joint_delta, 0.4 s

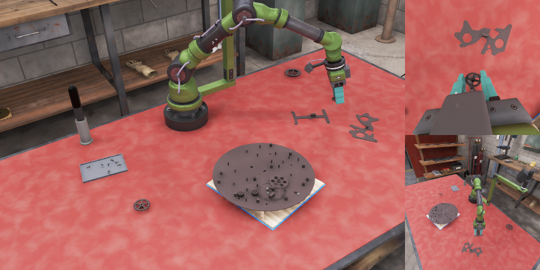R joints -45 41 15 77 -28 59 -10, 323 454 100, 12 19 -98, 83 -56 -1, 36. Camera 1238 -579 917, -72 37 -59, 50 87 -6

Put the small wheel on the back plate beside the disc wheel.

R584412467646550431569464
